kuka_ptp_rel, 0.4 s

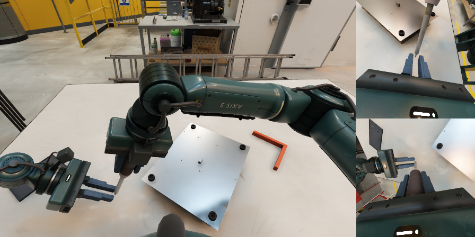R joints 83 12 -76 113 -96 80 89, 323 100 204, -1 41 -91, 19 -89 -41, 30. L joints 64 79 -94 122 -50 40 -82, 323 172 83, 0 -82 -58, -100 -1 0, 14. Torso joints 342. Base. Camera 114 -3 518, 76 -3 -65, -3 -100 0

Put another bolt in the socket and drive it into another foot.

R: PTP_REL {A1 0.85, A2 1.62, A3 1.17, A4 0.56, A5 1.91, A6 1.19, A7 -0.86}
R: GRIP(1.3)
L: PTP_REL {A1 0.42, A2 8.75, A3 1.42, A4 1.57, A5 -2.43, A6 1.25, A7 4.06}
L: GRIP(11.1)
